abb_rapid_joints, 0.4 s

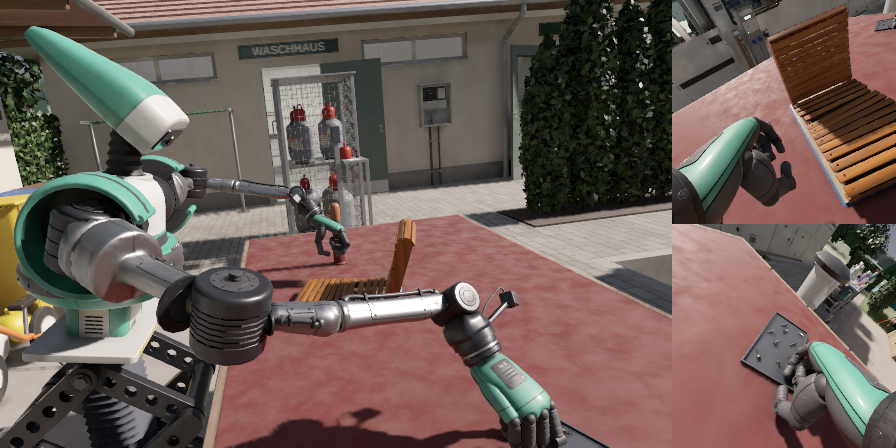R joints 81 43 -81 63 41 -74 97, 672 -402 1, 10 4 -99, 40 -92 0, 4, tips 18 33 107, 18 61 108, 6 43 74, -10 40 66, -21 39 60. L joints 108 89 -110 102 114 -42 -13, 497 362 79, -8 -31 -95, -95 31 -2, 5, tips 18 -32 107, 18 -62 108, 6 -43 74, -10 -40 66, -21 -39 60. Torso joints 186. Base. Camera 361 -936 481, 11 97 -22, 99 -14 -9
T_ROB_R: MoveAbsJ [81.0,43.4,-80.8,63.2,40.8,-74.3,97.5], vmax, fine, tool0;
T_ROB_R: g_MoveTo 4.4;
T_ROB_R: Set_thumb [17.5,32.7,106.7];
T_ROB_R: Set_index [18.0,61.2,108.1];
T_ROB_R: Set_middle [6.2,43.0,74.2];
T_ROB_R: Set_ring [-9.6,40.1,66.3];
T_ROB_R: Set_little [-21.3,38.9,59.7];
T_ROB_L: MoveAbsJ [108.3,89.2,-110.1,102.3,114.2,-41.7,-12.9], vmax, fine, tool0;
T_ROB_L: g_MoveTo 5.1;
T_ROB_L: Set_thumb [17.9,-32.5,106.7];
T_ROB_L: Set_index [18.2,-62.2,107.9];
T_ROB_L: Set_middle [6.0,-43.0,73.9];
T_ROB_L: Set_ring [-9.9,-40.2,65.8];
T_ROB_L: Set_little [-21.1,-38.7,60.0];
Set_torso [185.8];
Set_base [0.0,0.0,0.0];

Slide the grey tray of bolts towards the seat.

T_ROB_R: MoveAbsJ [80.7,43.0,-80.8,62.6,40.6,-73.8,97.5], vmax, fine, tool0;
T_ROB_R: Set_thumb [17.6,32.7,106.7];
T_ROB_R: Set_index [17.8,61.6,108.2];
T_ROB_R: Set_middle [6.2,43.1,74.4];
T_ROB_R: Set_ring [-9.7,40.1,66.4];
T_ROB_R: Set_little [-21.1,39.1,58.8];
T_ROB_L: MoveAbsJ [108.3,89.1,-110.1,102.3,114.1,-41.7,-12.8], vmax, fine, tool0;
T_ROB_L: g_MoveTo 5.3;
T_ROB_L: Set_thumb [17.8,-31.9,106.7];
T_ROB_L: Set_index [18.2,-62.0,107.8];
T_ROB_L: Set_middle [6.0,-43.4,74.4];
T_ROB_L: Set_little [-20.9,-38.7,60.0];
Set_base [0.0,0.1,0.0];
